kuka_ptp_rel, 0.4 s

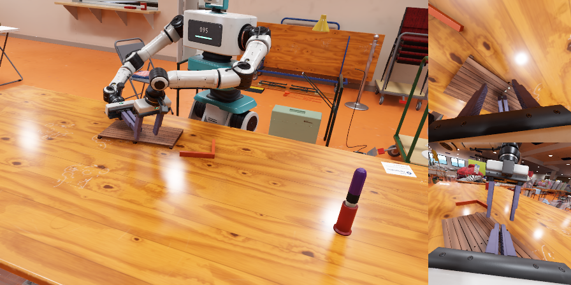R joints 48 27 -67 65 -43 44 -94, 555 27 45, 17 94 -29, 98 -17 0, 6. L joints 70 24 -72 62 -90 80 114, 565 95 50, -6 -37 -93, 99 -17 0, 71. Torso joints 326. Base. Camera 1262 975 570, -71 -55 -44, -64 77 7

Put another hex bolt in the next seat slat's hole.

R: PTP_REL {A1 -0.29, A2 -0.30, A3 0.17, A4 -0.62, A5 0.07, A6 0.25, A7 -0.56}
R: GRIP(0.3)
